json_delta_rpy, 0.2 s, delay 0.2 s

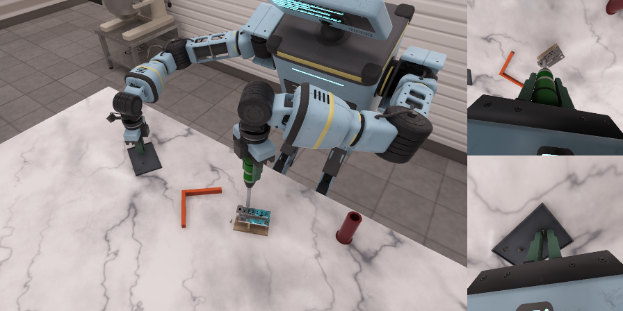R 536 -484 15, 0 0 -100, -83 -55 0, 11. L 552 10 236, -1 0 -100, 41 91 0, 35. Base. Camera 989 261 798, -58 -40 -71, -58 81 1

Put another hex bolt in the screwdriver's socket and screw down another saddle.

{"right": {"grip": 0.00}, "left": {"grip": 0.00}}
